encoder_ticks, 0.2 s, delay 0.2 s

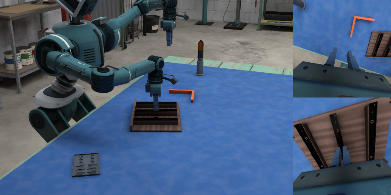R joints 82 21 -87 95 -99 91 53, 447 -39 48, 1 0 -100, 36 -93 1, 7. L joints 144 67 -123 111 -65 100 50, 373 328 257, 0 1 -100, 16 -99 -1, 32. Torso joints 282. Base. Camera 1077 -1562 747, -38 85 -37, 92 40 -1
2980,2284,1053,3132,927,3078,2653,7,3691,2805,652,3316,1304,3188,2620,32,282,0,0,2048

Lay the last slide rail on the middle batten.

2982,2285,1054,3135,929,3079,2650,0,3691,2804,652,3316,1304,3189,2621,32,282,0,0,2048
